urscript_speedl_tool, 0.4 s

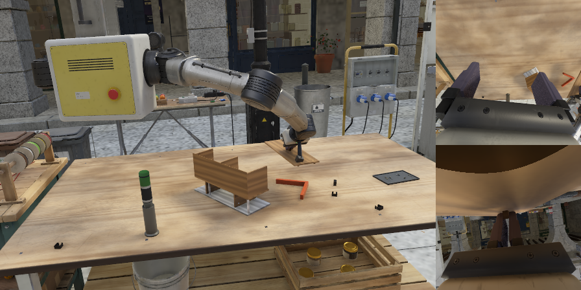R 259 462 1399, -18 63 75, -97 0 -23, 7. L -283 203 1716, 0 100 0, 99 0 -14, 94. Base. Camera 629, -2 30 95, 100 6 0

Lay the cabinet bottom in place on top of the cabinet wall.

speedl(in_tool([-0.035, 0.231, -0.061, -0.49, 0.00, -0.37]), a=5) # right
rq_move(255) # right
speedl(in_tool([0.000, 0.000, 0.000, 0.00, 0.00, 0.00]), a=5) # left
rq_move(0) # left
set_base([0.000, 0.000, 0.000])
